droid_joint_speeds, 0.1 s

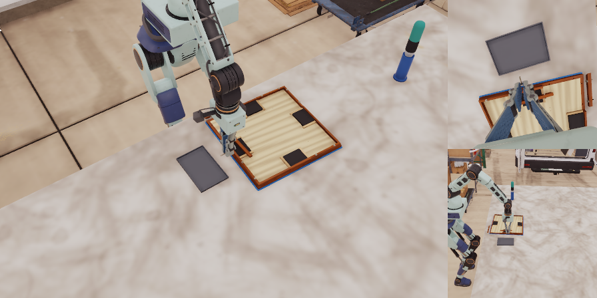R joints 35 46 21 100 -24 39 -88, 511 -164 56, 0 1 -100, -100 4 0, 6. Torso joints 344. Base. Camera 1214 -636 1099, -53 34 -78, 56 83 -1

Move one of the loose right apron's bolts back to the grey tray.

[0.32, 0.05, 0.04, -0.07, 0.00, 0.02, -0.34, 1.00, 0.000, 0.000, 0.000, 0.00]
